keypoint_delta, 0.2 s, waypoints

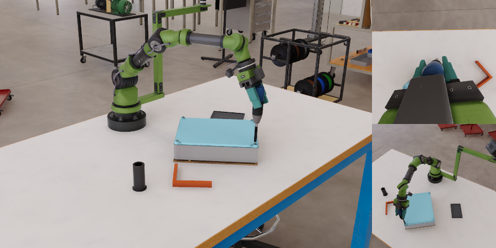R 259 558 1515, 37 89 -26, -57 0 -82, 41. Camera 803, 0 39 92, 100 0 0

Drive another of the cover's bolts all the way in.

R500500501477500465523500531
